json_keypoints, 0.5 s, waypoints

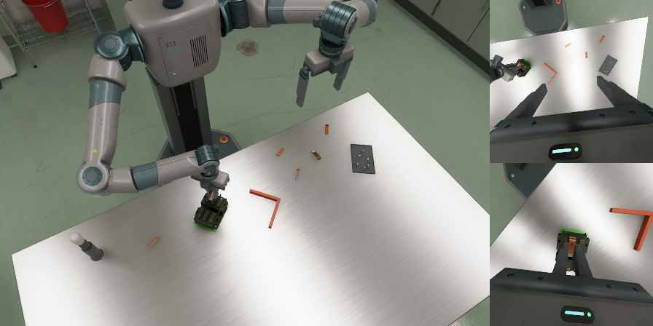R 518 -118 106, -2 1 -100, 78 62 -1, 14. L 558 257 504, 0 0 -100, 0 100 0, 128. Base. Camera 1090 -296 1293, -46 25 -85, 48 88 0
{"right": {"points": [519.9, -118.4, 225.9, 504.5, -128.5, 106.0, 531.4, -107.0, 105.7]}, "left": {"points": [558.2, 256.7, 623.5, 558.1, 331.0, 503.7, 558.3, 183.0, 503.4]}, "base": [0.0, 0.0, 0.000]}

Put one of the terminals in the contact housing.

{"right": {"points": [520.4, -113.5, 218.0, 508.0, -121.8, 98.0, 531.5, -103.2, 98.0]}, "left": {"points": [557.7, 255.7, 624.0, 557.5, 330.0, 504.2, 557.7, 182.0, 503.8]}, "base": [0.0, 0.1, 0.001]}
